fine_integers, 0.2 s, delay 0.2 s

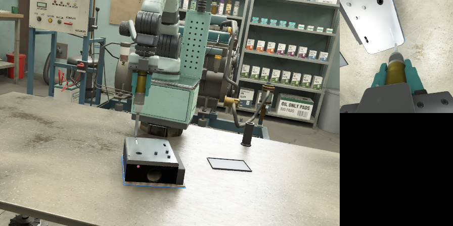R 384 -18 246, 0 0 -100, 22 -98 0, 33. Camera 1536 284 501, -95 -16 -26, -20 97 14
38352,-1810,24600,-31202,-3437,32,3346

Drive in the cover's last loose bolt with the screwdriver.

44593,-581,26172,-31210,-3433,-3,47
